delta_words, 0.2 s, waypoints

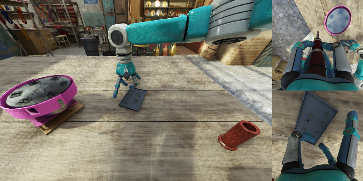R -36 259 355, 7 100 -1, -80 6 60, 14, tips 0 -14 110, 88 0 115, 0 13 109, -88 0 115. L -357 -98 97, 0 100 0, -35 0 94, 23, tips 0 19 122, 20 0 123, 0 -17 122, -16 0 123. Base. Head -20 38. Camera 313, 0 62 78, 100 0 0

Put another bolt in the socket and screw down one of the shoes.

R right 11 down 16 away 7 tipaway 2 cw 32 tipleft 3 close 4t500502500i494500504m500497500r506500503 L up 1 tipaway 0 close 15t501475484i464507474m507526483r530508479 B499500500 E500500
